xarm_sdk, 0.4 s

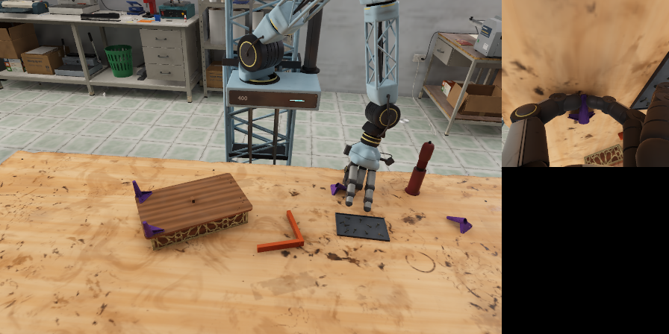R 438 330 7, 20 -24 -95, 98 2 21, 6, tips 0 -19 157, 30 122 159, 0 11 160, -30 124 157. Camera 1359 60 702, -83 -6 -56, -8 100 2
arm.set_servo_cartesian([438.5, 329.7, 7.4, 167.8, 13.9, 88.2])
arm.set_gripper_position(36)
arm.move_thumb(0.0, -18.5, 156.9)
arm.move_index(30.3, 122.1, 159.3)
arm.move_middle(0.0, 11.2, 160.2)
arm.move_ring(-30.3, 124.3, 157.4)

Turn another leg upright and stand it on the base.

arm.set_servo_cartesian([440.6, 329.3, 4.1, 167.0, 14.0, 88.0])
arm.set_gripper_position(0)
arm.move_thumb(0.0, -17.2, 156.0)
arm.move_index(30.3, 120.6, 159.9)
arm.move_middle(0.0, 5.8, 157.2)
arm.move_ring(-30.3, 121.3, 159.9)
